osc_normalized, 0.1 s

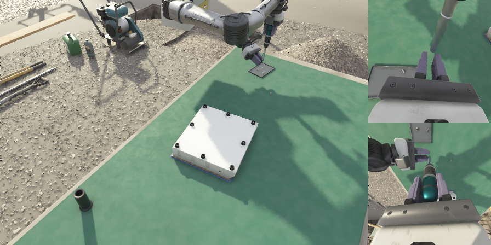R 491 -39 294, 0 1 -100, 99 -14 0, 31. L 474 -33 114, 83 -39 -41, -42 -91 0, 14. Base. Camera 667 -1350 878, -32 63 -70, 89 45 -1

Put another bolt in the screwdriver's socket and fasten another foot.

[0.002, 0.001, 0.036, 0.000, 0.000, 0.000, 1.00, 0.000, 0.000, 0.000, 0.000, 0.000, 0.000, 0.70, 0.000, 0.000, 0.000]
